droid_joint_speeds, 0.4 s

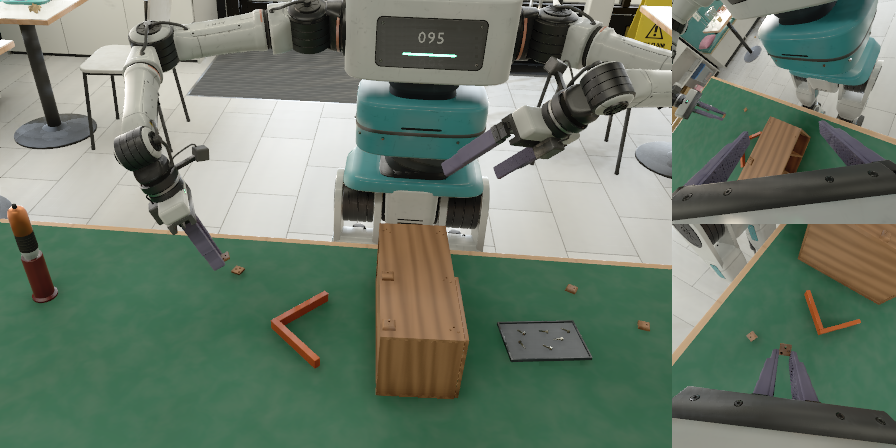R joints 69 77 -84 92 -71 75 -103, 401 -377 105, -8 39 -92, 92 38 8, 20. L joints 85 55 -77 114 -52 78 -91, 328 92 290, -33 -59 -74, -58 74 -33, 128. Torso joints 381. Base. Camera 1275 -68 813, -82 -8 -57, -10 99 1

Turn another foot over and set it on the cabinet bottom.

[0.10, -0.09, -0.09, 0.18, 0.56, -0.15, 0.23, 0.92, -0.41, 0.19, -0.08, -0.19, 0.51, -0.50, -0.20, 0.00, -0.006, 0.000, 0.000, 0.000]
